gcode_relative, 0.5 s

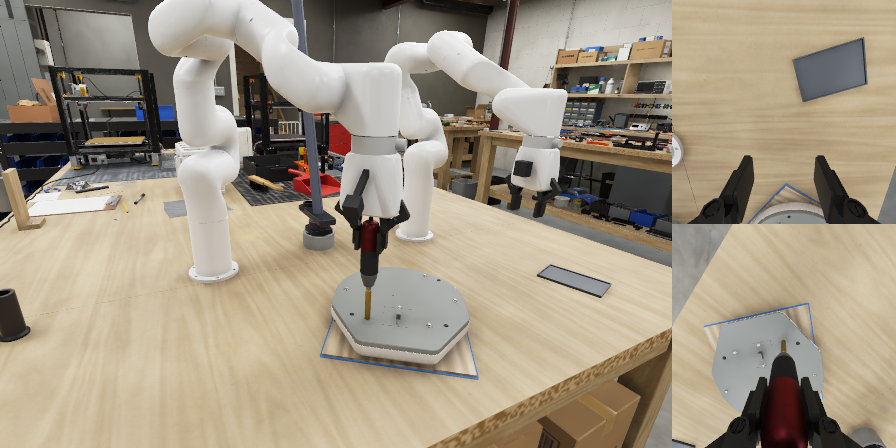R 471 -102 217, 0 1 -100, -75 -66 -1, 33. L 391 419 191, 0 1 -100, 100 0 0, 60. Camera 978 -419 456, -84 41 -34, 43 90 2

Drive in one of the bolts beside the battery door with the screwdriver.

T1 G91 G1 X-1.0 Y-0.1 Z-0.7 A0.0 B0.0 C0.0 S0.1
